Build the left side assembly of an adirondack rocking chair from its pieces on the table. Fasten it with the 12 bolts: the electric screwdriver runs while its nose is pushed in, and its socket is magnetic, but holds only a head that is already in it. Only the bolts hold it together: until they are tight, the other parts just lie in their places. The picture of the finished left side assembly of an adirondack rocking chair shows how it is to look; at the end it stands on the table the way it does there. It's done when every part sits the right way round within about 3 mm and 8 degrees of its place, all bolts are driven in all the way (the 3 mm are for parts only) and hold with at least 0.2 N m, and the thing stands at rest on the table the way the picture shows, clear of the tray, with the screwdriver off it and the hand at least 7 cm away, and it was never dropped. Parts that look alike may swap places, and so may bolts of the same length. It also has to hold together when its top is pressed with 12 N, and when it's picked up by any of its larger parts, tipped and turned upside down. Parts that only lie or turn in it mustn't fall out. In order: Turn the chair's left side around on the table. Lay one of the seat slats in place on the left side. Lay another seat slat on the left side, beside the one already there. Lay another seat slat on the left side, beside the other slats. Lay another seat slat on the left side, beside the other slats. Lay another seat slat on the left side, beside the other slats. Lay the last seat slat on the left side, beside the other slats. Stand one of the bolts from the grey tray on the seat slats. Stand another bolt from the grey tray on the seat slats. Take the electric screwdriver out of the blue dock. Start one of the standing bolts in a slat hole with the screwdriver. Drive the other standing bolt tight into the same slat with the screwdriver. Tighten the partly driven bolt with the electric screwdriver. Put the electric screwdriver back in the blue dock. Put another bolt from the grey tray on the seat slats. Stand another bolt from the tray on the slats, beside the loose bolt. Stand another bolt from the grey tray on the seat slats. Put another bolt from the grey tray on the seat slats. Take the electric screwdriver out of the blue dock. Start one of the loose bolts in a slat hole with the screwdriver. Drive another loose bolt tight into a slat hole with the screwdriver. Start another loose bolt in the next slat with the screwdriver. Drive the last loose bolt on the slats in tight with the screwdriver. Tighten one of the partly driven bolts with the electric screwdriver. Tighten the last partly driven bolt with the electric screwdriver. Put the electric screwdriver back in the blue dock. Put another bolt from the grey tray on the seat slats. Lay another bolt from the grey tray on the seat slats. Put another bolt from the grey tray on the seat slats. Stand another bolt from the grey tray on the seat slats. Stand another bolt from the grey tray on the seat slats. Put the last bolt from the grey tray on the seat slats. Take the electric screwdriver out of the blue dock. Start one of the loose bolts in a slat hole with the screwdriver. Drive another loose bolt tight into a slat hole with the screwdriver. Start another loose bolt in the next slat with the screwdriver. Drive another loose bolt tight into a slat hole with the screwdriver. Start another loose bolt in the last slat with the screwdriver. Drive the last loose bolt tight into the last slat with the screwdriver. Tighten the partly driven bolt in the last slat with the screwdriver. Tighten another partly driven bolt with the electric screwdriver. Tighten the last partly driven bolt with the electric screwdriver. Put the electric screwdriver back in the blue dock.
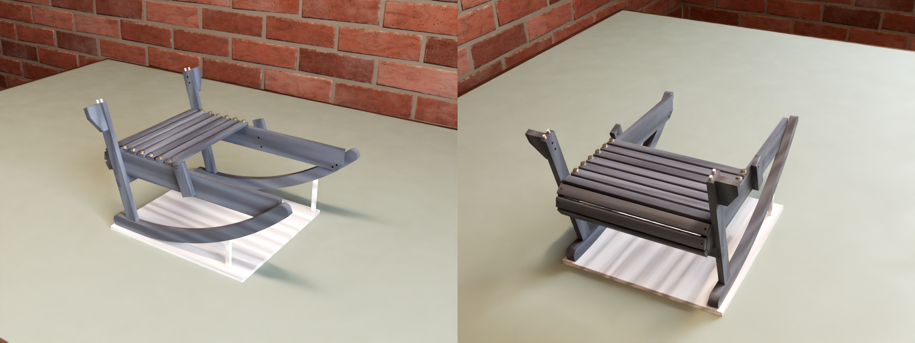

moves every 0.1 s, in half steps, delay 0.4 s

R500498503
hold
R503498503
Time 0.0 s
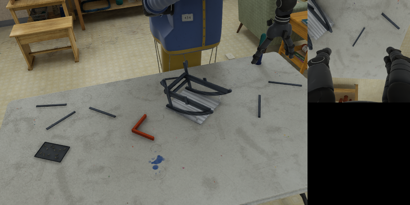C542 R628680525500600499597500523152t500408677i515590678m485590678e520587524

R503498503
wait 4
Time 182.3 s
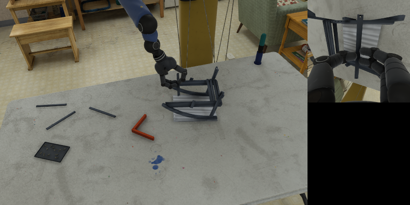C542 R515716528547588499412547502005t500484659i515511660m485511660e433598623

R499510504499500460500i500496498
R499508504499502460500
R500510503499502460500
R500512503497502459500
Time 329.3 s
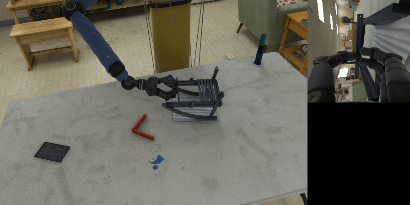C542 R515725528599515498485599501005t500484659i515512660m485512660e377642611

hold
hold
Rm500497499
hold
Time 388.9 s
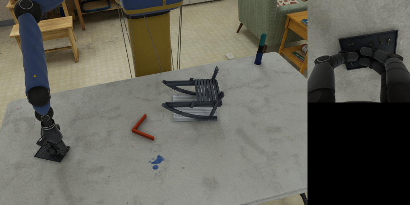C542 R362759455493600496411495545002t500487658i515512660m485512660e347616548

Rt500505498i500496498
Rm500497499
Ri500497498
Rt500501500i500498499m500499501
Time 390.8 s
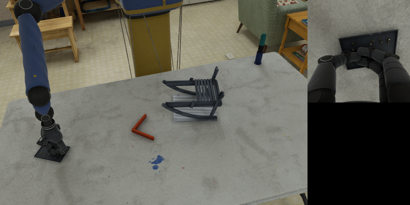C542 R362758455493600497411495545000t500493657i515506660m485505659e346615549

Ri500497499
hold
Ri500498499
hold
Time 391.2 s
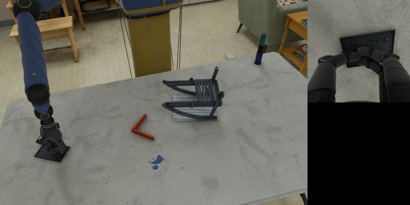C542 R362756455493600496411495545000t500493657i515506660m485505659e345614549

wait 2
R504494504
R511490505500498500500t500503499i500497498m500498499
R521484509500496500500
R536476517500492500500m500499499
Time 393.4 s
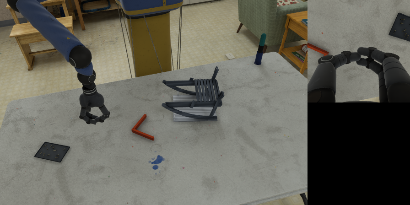C542 R416725475496600495400496504000t500494657i515506660m485504659e346599546

R596496541501480499500
R596498541501480499500e559504470
R597498540501480499500
R597498543501480499500
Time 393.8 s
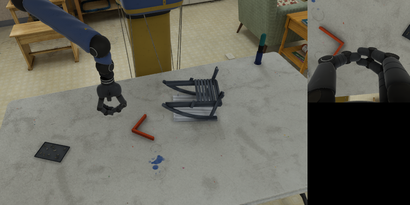C542 R437720484497600495401497488000t500494657i515506659m485504658e354596540

R596500544503480500500
R599498541503480500500e576498470
R604496541501480499500e588474468
R602494541501480499500
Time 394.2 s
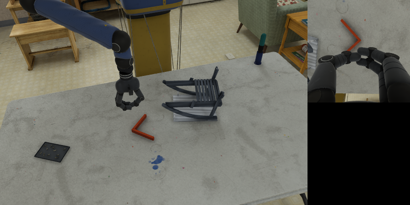C542 R458720491499600496404498473000t500494657i515506659m485504658e367597534

R599492541501480499500e584490478
R599498544501480499500
R603494542501480499500
R600496542501480499500
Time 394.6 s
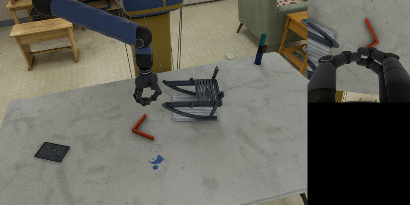C542 R480721500499600497409498459000t500494657i515506659m485504658e384595527

R602496541500480500500t500503499
R600496540500480500500
R599496538501480499500m500499500
R594496540501480499500t500501499i500498499
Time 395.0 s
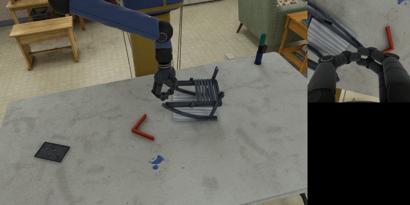C542 R502720508500600498416499445000t500494657i515506659m485504658e403594522

R587498539500480500500m500501500
R574500532500484500500
R560498527501488499500t500502499m500499500
R542498520501492499500t500503498i500497498m500498499
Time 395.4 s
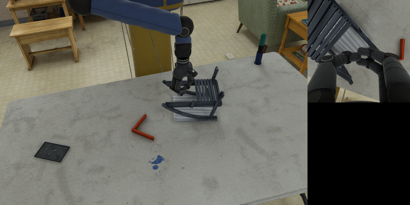C542 R524719516501600499426500433000t500494657i515506659m485504659e423595520

R527496512499494499500
R514496505t500502499i500497499
hold
hold
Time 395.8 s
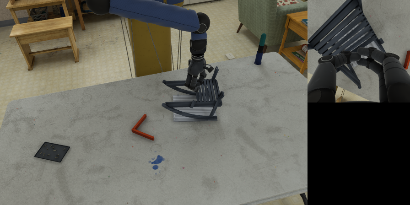C542 R540719523500600500435500424000t500494657i515506660m485505659e440596521

Ri500498499m500499500
hold
Rm500500499
Rt500501500m500501500
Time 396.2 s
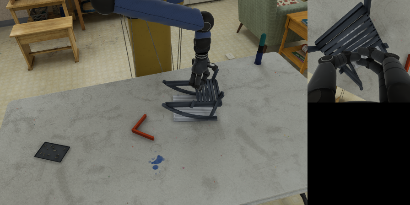C542 R544719524501600499437500423000t500494657i515506660m485504659e443596521

R500498503
Rt500502499m500499500
hold
hold
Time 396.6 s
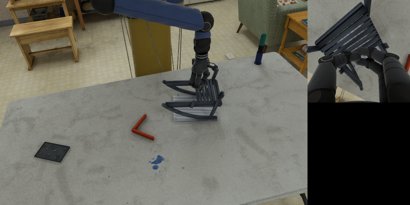C542 R544719524501600499437500423000t500494657i515506660m485504659e443596521

Rt500501499
Rm500500499
hold
hold
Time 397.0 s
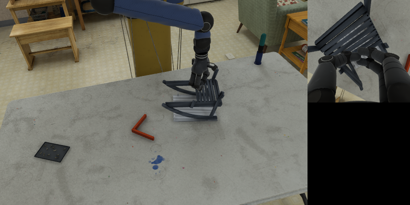C542 R544719524501600499437500423000t500494658i515506660m485504659e443596521

Rt500503499m500499500
Ri500497498m500498499
hold
Rt500500499i500499499m500500501
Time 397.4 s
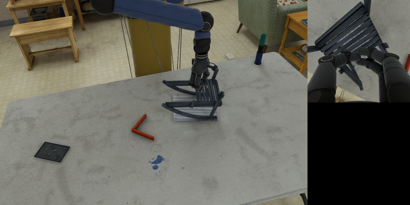C542 R544719524501600499437500423000t500494657i515506660m485504659e443596521

hold
Rm500499500
Rt500503499i500497499m500499499
hold
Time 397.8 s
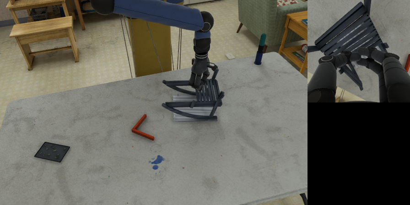C542 R544719524501600499437500423000t500494657i515506660m485504659e443596521

hold
Rt500500499i500499499m500501500
Rt500499500
Rt500500499
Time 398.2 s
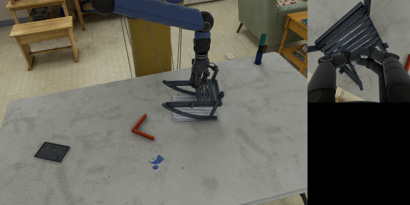C542 R544719524501600499437500423000t500494657i515506660m485504659e443596521

Rt500503498i500497498m500498499
Rt500504498i500496498m500497499
Rt500504498
Rt500503499i500497499m500499500
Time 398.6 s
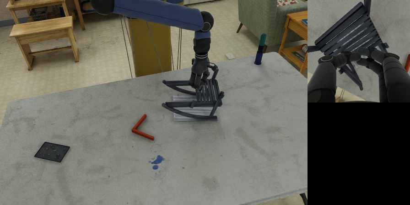C542 R544719524501600499437500423000t500494657i515506660m485505659e443596521

Rt500501500i500499499
Rm500501500
Rt500499500i500500499
Rt500500499i500499499
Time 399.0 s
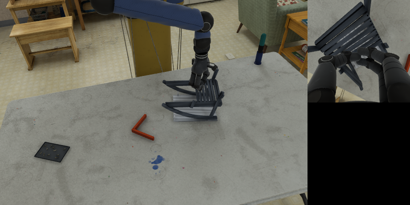C542 R544719524501600499437500423000t500494657i515505659m485504659e443596521

Rt500502499i500497499m500499500
Rt500504498i500496498m500497499
hold
Rt500501499i500498499m500500499
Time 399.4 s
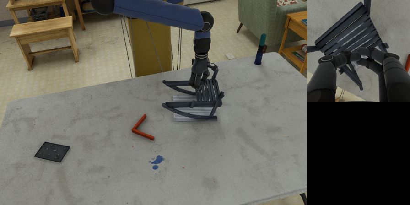C542 R544719524501600499437500423000t500494658i515506660m485504659e443596521

Rt500501500i500499499m500501500
hold
Rt500502499i500498499m500499500
hold
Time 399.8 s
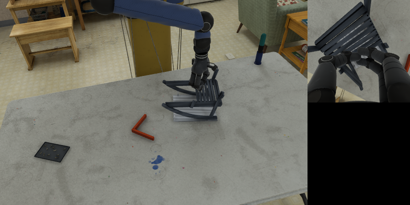C542 R544719524501600499437500423000t500494657i515505659m485504659e443596521

Rt500501499
hold
Ri500498499
hold
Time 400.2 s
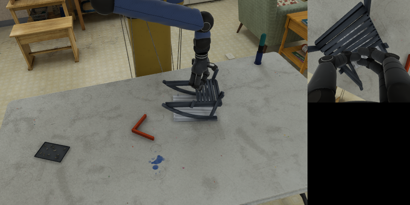C542 R544719524501600499437500423000t500494657i515506660m485505659e443596521

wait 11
R502500504
R502502504
R500508503501500501500
R501514501
R501520501
R500520503
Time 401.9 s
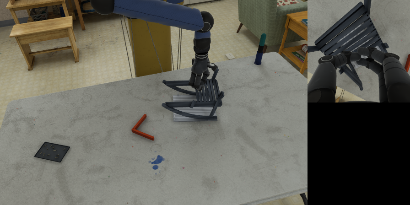C542 R544719524501600499437500423000t500494657i515506660m485504659e443596521

R499516501500500503500
R500512503
R502508504
R501504501
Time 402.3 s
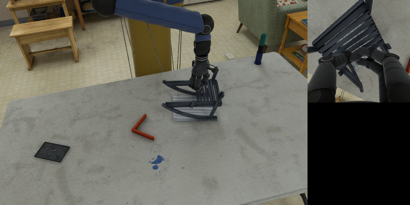C542 R544723524501600500437501423000t500494657i515506660m485504659e444599521

hold
hold
R500498503
hold
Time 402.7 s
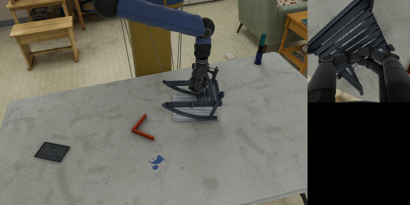C542 R544726524499600501437500423000t500494657i515506660m485504659e445600521

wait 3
Rt500501500i500499499m500501500
Rt500499500
hold
Ri500499500
Rt500498500i500501500m500502500
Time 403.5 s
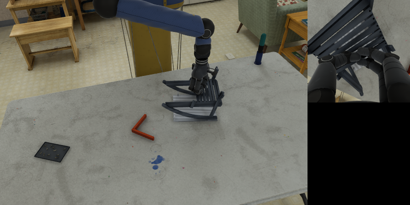C542 R544727524499600500437500423000t500494657i515506660m485504659e445601521

Rt500495501i500505500m500505501
Rt500493501i500507500m500508501
Rt500494501
hold
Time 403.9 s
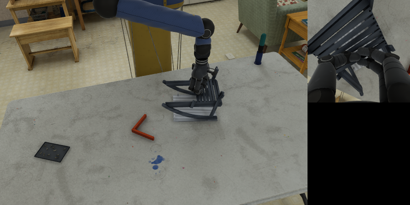C542 R544727524499600500437500423000t500493657i515506660m485505659e445601521

hold
hold
Ri500501500
R503496503
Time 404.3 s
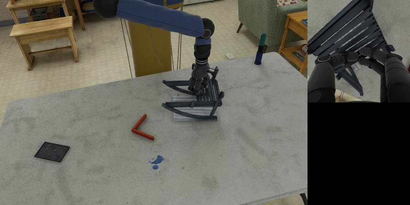C542 R544727524499600500437500423001t500488658i515511660m485511660e445601521

R503492503t500497500i500503500m500503500e500494500
R502486504t500492500i500508500m500508500
R500480503t500492500
R501476501
R501476501
R501480501m500501500
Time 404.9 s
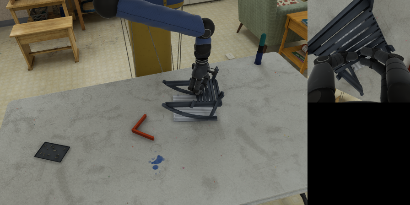C542 R544726524499600501437500423007t500485659i515514660m485514660e445600521

R501484501
hold
R502496504
hold
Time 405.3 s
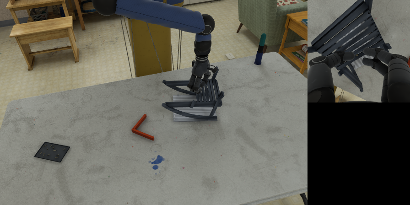C542 R544722524499600500437500423021t500477659i515521660m485521660e444597521

hold
hold
hold
hold
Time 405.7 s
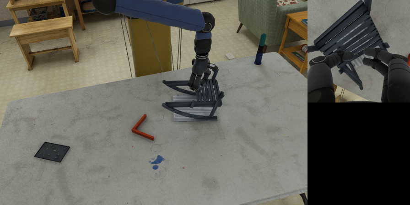C542 R544720524499600500437500423022t500477659i515521660m485521660e444596521

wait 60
R497498500500502500500
R490496496500506500500
R477496492500510500500
R461496488500516500500e463492495
R444498483500524500500e456470494
R429496477500530500500
R421496472500534500500
